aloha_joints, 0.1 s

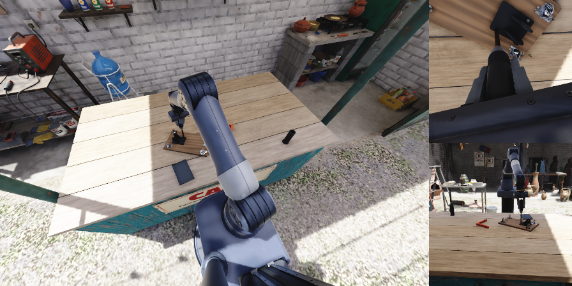R joints -13 61 60 3 47 -6, 667 147 929, 19 8 -98, -29 96 2, 32. Torso joints 590. Base. Camera 10 132 1604, 54 -18 -82, -31 -95 0
[-0.223, 1.065, 1.047, 0.051, 0.818, -0.104, 0.29, 0.590, 0.000, 0.000, 0.000]

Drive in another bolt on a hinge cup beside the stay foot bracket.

[-0.175, 1.076, 1.035, 0.160, 0.838, -0.208, 0.00, 0.590, 0.000, 0.000, 0.000]
